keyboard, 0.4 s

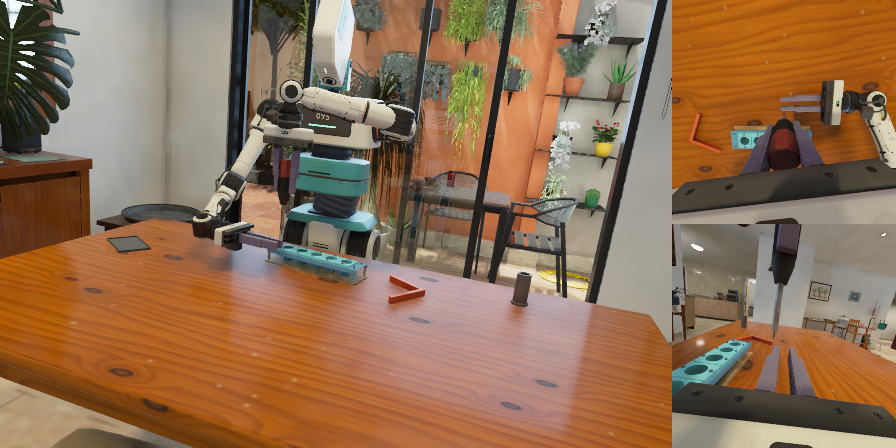R -131 398 1338, 90 1 -43, -43 0 -90, 16. L -120 239 1356, 0 100 1, -95 0 32, 34. Base. Camera 500, 2 23 97, 100 -10 0

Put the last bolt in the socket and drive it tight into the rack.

R> a4 f3 w46 i3 j7 L> d10 f15 w71 x34
